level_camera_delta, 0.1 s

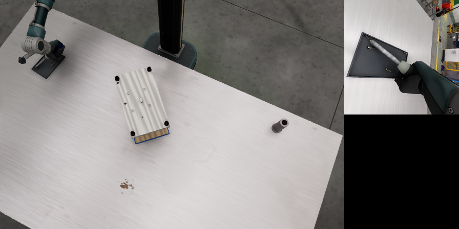R -536 1289 703, 49 85 -18, -35 38 85, 0, tips 35 64 102, 20 38 67, 5 37 67, -9 33 62, -22 32 59. Base. Camera 1310, 1 95 31, 100 -1 0

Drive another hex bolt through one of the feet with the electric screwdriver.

R498500497500500499500t499501499i501506490m500508493r499508493l499510489 B500500500
